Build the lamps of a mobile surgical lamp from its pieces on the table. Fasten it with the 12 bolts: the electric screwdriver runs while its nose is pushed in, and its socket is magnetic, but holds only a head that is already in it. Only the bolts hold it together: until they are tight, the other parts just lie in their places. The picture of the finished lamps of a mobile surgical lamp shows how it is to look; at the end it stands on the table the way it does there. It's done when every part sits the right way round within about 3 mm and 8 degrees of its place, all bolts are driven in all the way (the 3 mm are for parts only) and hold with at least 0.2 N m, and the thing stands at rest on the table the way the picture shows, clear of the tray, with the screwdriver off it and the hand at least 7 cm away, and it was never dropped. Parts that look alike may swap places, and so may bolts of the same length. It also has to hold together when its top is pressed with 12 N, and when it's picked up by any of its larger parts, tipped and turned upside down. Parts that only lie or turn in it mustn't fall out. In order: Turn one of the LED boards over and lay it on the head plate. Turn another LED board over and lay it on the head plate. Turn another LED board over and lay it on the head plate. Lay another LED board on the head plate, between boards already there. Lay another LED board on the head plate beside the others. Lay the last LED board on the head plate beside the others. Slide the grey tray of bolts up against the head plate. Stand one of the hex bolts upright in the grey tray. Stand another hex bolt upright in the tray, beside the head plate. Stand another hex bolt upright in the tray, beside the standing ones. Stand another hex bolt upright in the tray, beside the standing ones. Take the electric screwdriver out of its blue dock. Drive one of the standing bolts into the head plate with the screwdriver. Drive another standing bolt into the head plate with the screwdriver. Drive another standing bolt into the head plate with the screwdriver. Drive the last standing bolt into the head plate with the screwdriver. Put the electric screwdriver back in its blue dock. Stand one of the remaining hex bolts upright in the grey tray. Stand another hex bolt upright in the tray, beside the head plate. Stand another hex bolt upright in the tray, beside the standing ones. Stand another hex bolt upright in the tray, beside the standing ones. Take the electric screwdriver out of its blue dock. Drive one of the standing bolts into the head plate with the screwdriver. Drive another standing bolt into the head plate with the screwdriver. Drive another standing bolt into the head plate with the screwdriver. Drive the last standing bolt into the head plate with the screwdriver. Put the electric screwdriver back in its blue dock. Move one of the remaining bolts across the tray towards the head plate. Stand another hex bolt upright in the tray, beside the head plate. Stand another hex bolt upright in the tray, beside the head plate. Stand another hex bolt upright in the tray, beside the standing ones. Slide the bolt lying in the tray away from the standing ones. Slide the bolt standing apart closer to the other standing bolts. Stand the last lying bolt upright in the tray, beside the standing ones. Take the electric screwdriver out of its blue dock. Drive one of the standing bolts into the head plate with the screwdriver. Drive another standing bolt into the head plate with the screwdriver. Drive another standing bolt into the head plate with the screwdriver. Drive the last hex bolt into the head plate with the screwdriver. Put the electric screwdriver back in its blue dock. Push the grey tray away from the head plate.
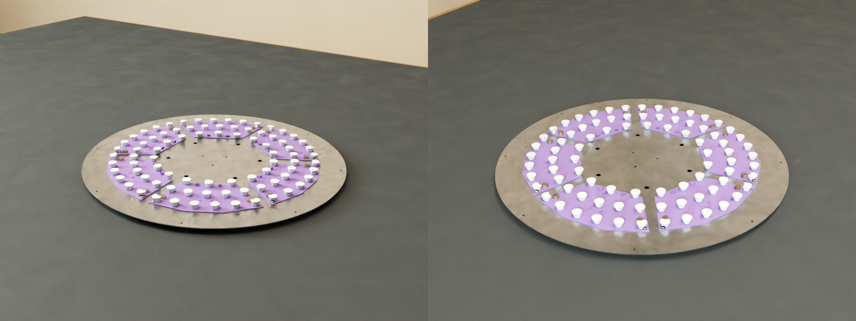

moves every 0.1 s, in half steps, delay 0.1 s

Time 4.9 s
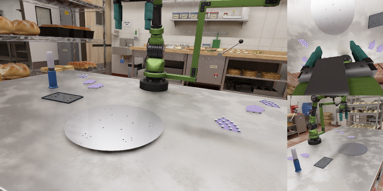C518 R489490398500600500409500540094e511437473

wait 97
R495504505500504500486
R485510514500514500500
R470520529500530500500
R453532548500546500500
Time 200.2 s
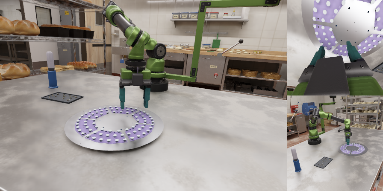C518 R490554391500600500401500483080e463470459

R406492550500568500500e476486566
R406492550500568500500
R407490548500568500500
R407488546500568500500e504476546
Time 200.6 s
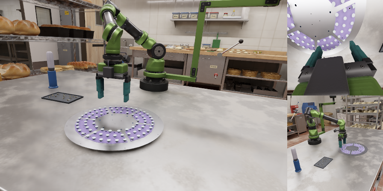C518 R470552402500600500406500534092e458467474

R406488544500568500500e519464532
R406488544500566500500e528460519
R405488548501566502500e530464513
R406488552501568502500e528470505
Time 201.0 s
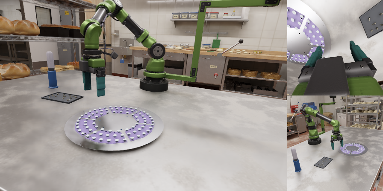C518 R450550412501600500435501576092e461460482

R410490551500568500500e524478498
R412490549500568500500e518486489
R409488547500568500500e510494485
R409490545501566502500
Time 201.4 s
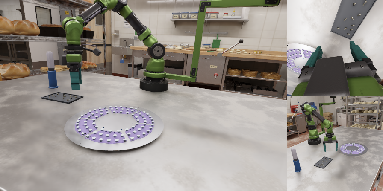C518 R427547424501600500489500599092e466454481

R417502545501560502500
R438516537500548500500e485518490
R464526520500526500500
R487524506501510502500
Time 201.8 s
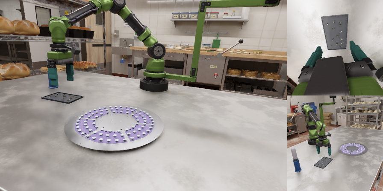C518 R412548432501600500527500596092e464457480

R497516503
hold
R500500500
hold
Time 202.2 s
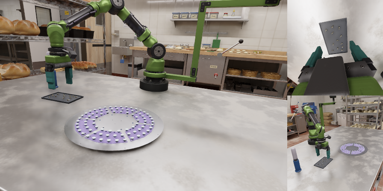C518 R410551433500600500531500595092e463459479

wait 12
R500502500500500500472
R501518502500502500500
R502536506500504500500
R502544506
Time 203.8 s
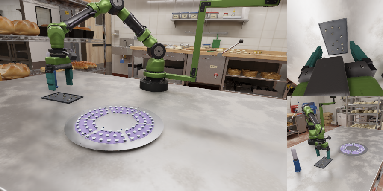C518 R410555434500600500532500595092e462460479

R501544502499502498500
R502534499
R500524500
R500518500
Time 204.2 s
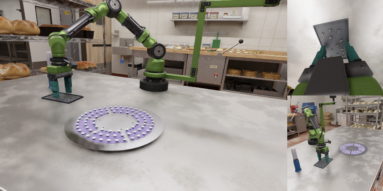C518 R411562434501600500533500594064e459463478

R501514498
R501508498
hold
hold
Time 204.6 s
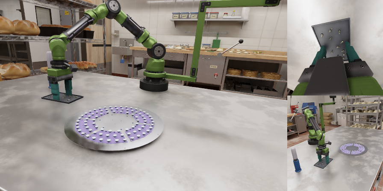C518 R411564434501600500533500594064e459464477

hold
hold
hold
hold
hold
hold
hold
hold
hold
hold
hold
hold
hold
hold
hold
hold
hold
hold
hold
hold
hold
hold
hold
hold
hold
hold
hold
hold
R500500500500500500512
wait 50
R500494500
R500484500
